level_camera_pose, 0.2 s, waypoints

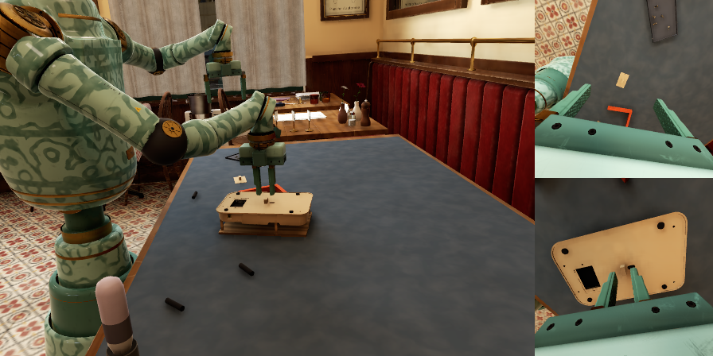R -28 368 1018, 1 100 0, 98 -1 -20, 24. L -152 180 1458, 0 100 0, 96 0 30, 110. Base. Camera 465, -2 31 95, 100 6 0
R493592505501600500598499480024 L462545615500600500596500530110 B500500500

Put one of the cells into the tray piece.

R493591504501600500598499478024
